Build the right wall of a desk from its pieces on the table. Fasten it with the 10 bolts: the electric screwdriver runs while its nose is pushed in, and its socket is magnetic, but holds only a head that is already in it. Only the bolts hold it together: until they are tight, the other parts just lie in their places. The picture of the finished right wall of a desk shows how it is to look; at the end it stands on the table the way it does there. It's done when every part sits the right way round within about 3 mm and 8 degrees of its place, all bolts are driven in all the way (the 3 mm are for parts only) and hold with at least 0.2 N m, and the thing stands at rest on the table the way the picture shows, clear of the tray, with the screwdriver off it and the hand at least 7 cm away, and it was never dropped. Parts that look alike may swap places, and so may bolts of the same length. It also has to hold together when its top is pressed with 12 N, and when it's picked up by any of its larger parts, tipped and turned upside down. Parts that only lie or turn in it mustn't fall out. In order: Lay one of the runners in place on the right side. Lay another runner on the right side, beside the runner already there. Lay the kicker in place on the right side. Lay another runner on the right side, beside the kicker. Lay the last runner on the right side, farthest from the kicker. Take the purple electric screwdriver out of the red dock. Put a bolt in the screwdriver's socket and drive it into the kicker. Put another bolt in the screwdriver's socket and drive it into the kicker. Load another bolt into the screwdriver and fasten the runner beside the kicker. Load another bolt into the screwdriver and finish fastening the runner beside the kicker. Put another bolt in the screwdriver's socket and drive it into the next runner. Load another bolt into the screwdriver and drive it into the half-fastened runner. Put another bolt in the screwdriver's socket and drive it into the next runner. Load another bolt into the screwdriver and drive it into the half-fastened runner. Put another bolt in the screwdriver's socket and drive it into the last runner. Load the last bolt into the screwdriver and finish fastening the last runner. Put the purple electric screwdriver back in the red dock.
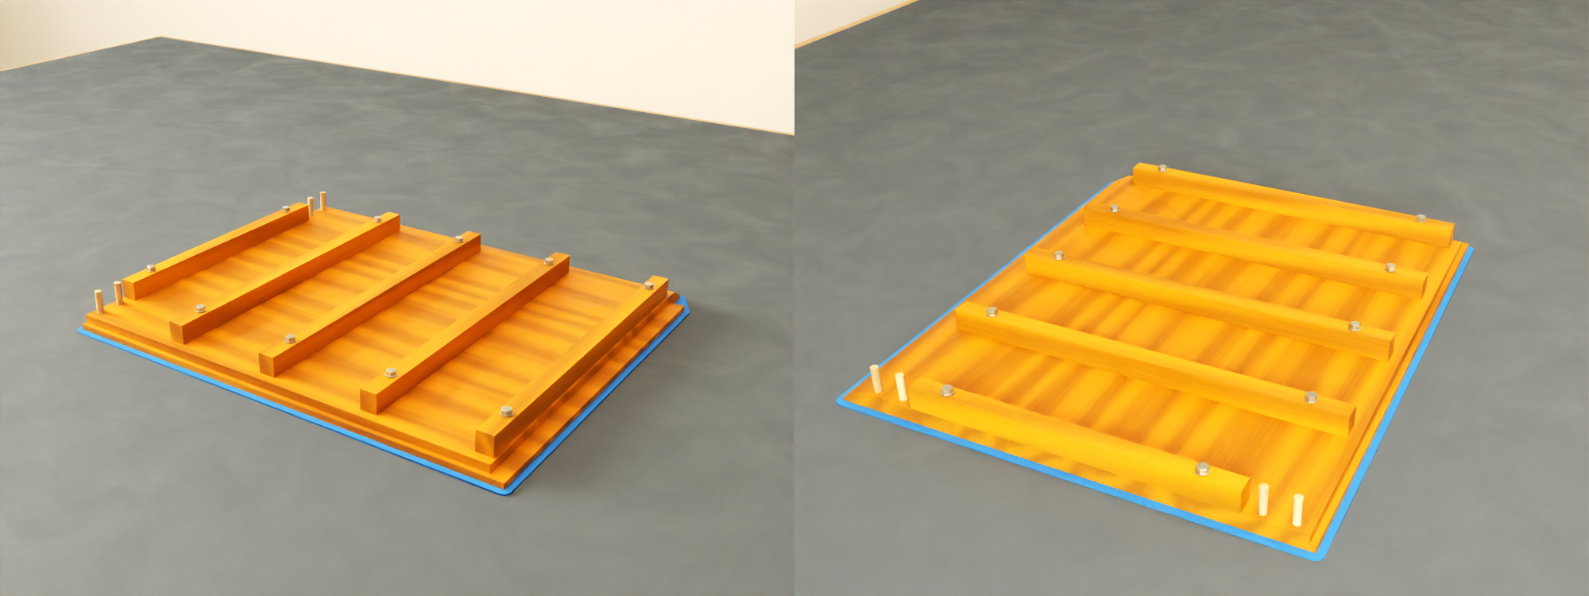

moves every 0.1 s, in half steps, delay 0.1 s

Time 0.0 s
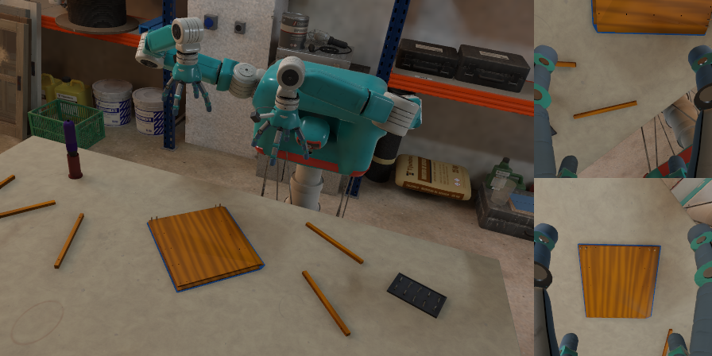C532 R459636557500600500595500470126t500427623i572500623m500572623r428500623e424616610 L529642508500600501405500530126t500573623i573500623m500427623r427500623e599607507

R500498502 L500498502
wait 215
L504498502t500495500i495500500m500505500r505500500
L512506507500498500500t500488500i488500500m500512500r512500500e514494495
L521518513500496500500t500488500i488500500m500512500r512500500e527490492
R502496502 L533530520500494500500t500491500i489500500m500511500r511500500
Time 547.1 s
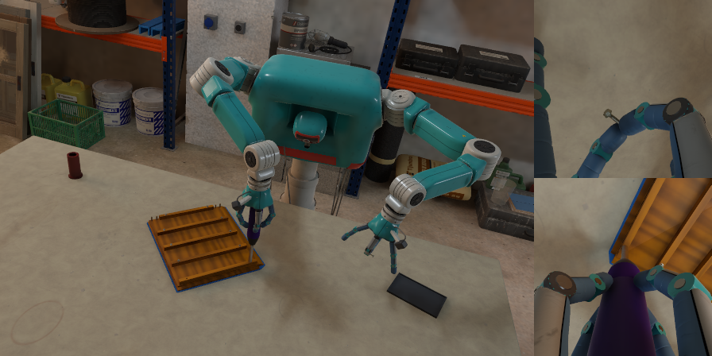C532 R517688484502600500487500599029t500479622i521500622m500522622r479500622e478610541 L592698478469595493434473429000t500506610i582500619m500495611r425500622e671639517

Rt501524486m506468481 L422488555467582508500
Rt501524486m506468481 L422488555461580508500
Rt501524486m506468480 L420490561459578508500
R500504504t501524486i466500477m506468480 L420492565459578508500
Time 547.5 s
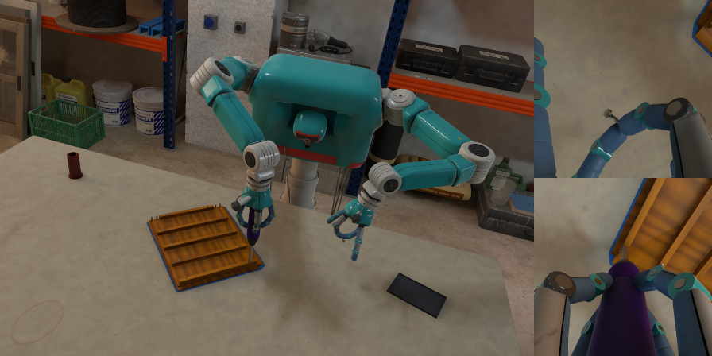C532 R516688483502600500487500599029t500479622i521500622m500522622r479500622e479610541 L574696490459591490410458488000t500506610i582500619m500495611r425500622e666642515

Rt501524486m506468480 L424494563458576505500
Rt501524486m506468480 L430498564460572506500e463506484
Rt501524486i466500478m506468480 L434504568462568506500
R500504502t501524486m506468480 L442510569464562506500
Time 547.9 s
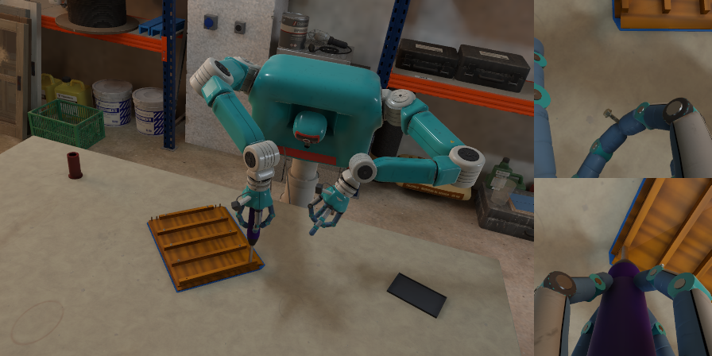C532 R516688484502600500487500599029t500480622i521500622m500522622r479500622e478610541 L558696504449585488422460549000t500506610i582500619m500495611r425500622e657644511

Rt501524486m506468481 L450514567464556506500
Rt501524486m506468481 L458520568466552504500
Rt501524486m506468481 L464526570466550504500
Rt501524486m506468480 L465528574466548504500
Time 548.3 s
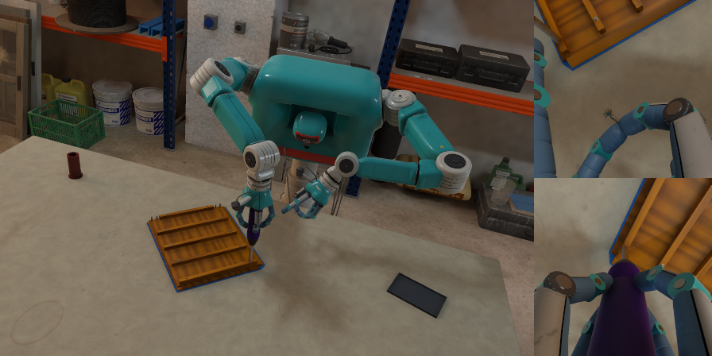C532 R516688484502600500487500599029t500480622i521500622m500522622r479500622e478610541 L548701519441580488451477584000t500506610i582500619m500495611r425500622e649649510

Rt501524486m506468480 L465528580464546504500
Rt501524486m506468481 L470524570466538502500e454526501
Rt501524486m506468481 L479516551476528503500
Rt501524486m506468480 L488508529486516501500
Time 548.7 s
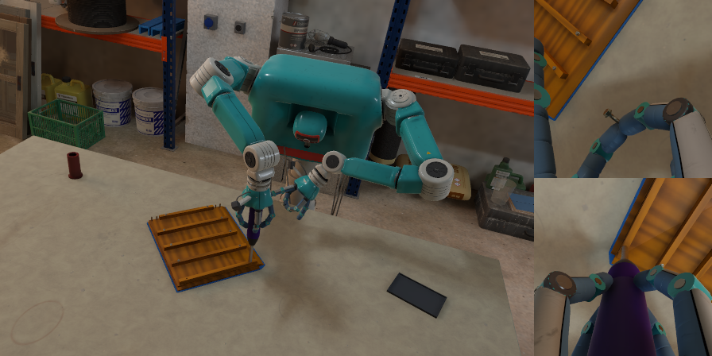C532 R516688484502600500487500599029t500479622i521500622m500522622r479500622e479610541 L541706533436576487478498598000t500506610i582500619m500495611r425500622e640655510

Rt501524486i466500477m506468480 L497504512
Rt501524486m506468480
Rt501524486i466500478m506468480
Rt501524486m506468480
Rt501524486m506468480
Rt501524486m506468480
Rt501524486m506468480
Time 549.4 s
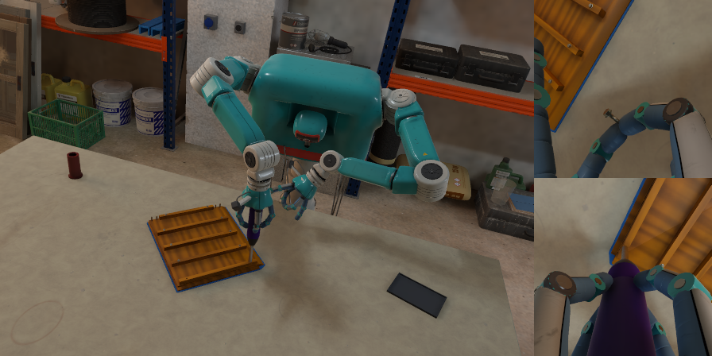C532 R516688484502600500487500599029t500479622i521500622m500522622r479500622e479610541 L541707535436576487480500598000t500506610i582500619m500495611r425500622e639656510

Rt501524486m506468480
Rt501524486m506468480
Rt501524486m506468480
Rt501524486m506468480
Rt501524486m506468480
Rt501524486m506468480
Rt501524486m506468480
Rt501524486m506468480
Rt501524486m506468480
Rt501524486m506468480
R500500502t501524486m506468480
R500492504t501524486m506468480
R500476504t501524486i466500477m506468480
R500462502t501524486m506468480
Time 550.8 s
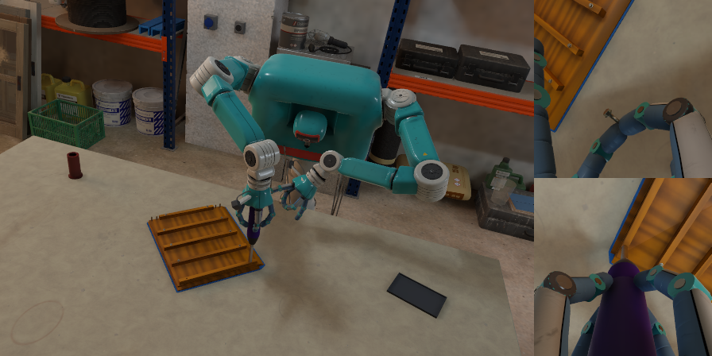C532 R516687484502600500487500599029t500480622i521500623m500522622r479500622e478609542 L541707534436576487480500598000t500506610i582500619m500495611r425500622e639656510

R496452506502500494500t501524486i465500476m506468480
R491460515509500487500t501524486m506468480r532500479
R485476521516500475500t501524486m506468480
R480490527522500465500t501524486i466500477m506468480
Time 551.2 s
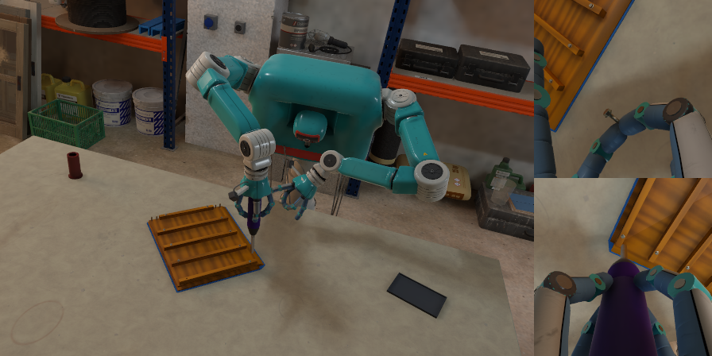C532 R515679486512599507487495599029t500480622i521500623m500522622r479500622e473608543 L541707535436576487481500598000t500506610i582500619m500495611r425500622e639656510

R476496531524500461500t501524486m506468480
R476496533525502459500t501524486m506468480
R478500533525502459500t501524486m506468480
R478500533525500459500t501524486m506468480
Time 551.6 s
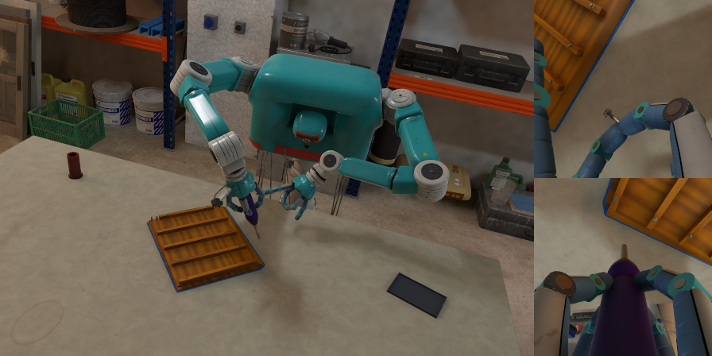C532 R510680493540588524484481597029t500480622i521500623m500522622r479500622e461617546 L541707535436576487480500598000t500506610i582500619m500495611r425500622e639656510

R476500533525500459500t501524486m506468480 L500498502
R476502535525500459500t501524486m506468480
R478504537524500461500t501524486m506468480
R484504539524500463500t501524486m506468480
